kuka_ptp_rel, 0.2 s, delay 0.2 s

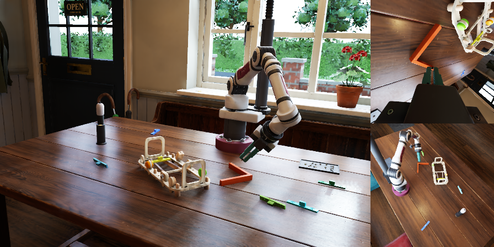R joints -38 57 74 -51 105 9, 325 160 84, -28 -60 -75, 14 -80 59, 6. Camera 1375 488 471, -85 -46 -24, -49 87 3

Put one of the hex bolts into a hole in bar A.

PTP_REL {A1 4.11, A2 -2.68, A3 3.48, A4 0.99, A5 -5.27, A6 7.09}
GRIP(0.0)
